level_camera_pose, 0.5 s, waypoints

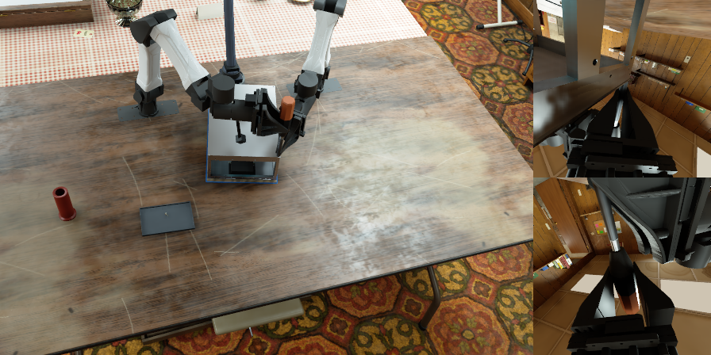R 144 1066 1043, 100 1 -2, 2 1 100, 36. L 145 1170 1046, -42 11 -90, 91 1 -42, 10. Camera 2071, 7 78 63, 100 -9 0
R536767511600501498502501600036 L536792511458511410591501458010

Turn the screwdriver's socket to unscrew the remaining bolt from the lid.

R536767511600501498502501600026 L536792511458511410591501458000
